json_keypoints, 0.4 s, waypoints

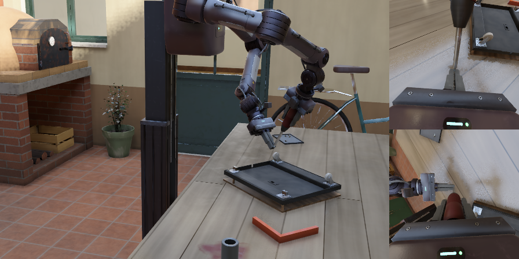R 411 24 945, -37 33 -87, 75 -45 -49, 35. L 346 81 817, 55 -47 -69, -65 -76 0, 2. Base. Camera 518 -1747 1367, -26 93 -26, 96 27 1
{"right": {"points": [455.9, -15.0, 1049.7, 390.3, 36.4, 959.0, 431.8, 11.6, 931.9]}, "left": {"points": [280.0, 137.3, 899.7, 338.6, 72.4, 816.7, 352.6, 88.8, 816.7]}, "base": [0.0, 0.0, 0.000]}

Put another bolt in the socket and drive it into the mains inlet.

{"right": {"points": [458.8, -13.9, 1047.1, 404.7, 28.0, 948.1, 421.7, 22.5, 938.5]}, "left": {"points": [280.6, 136.5, 899.6, 340.4, 72.6, 817.0, 353.4, 87.8, 817.0]}}
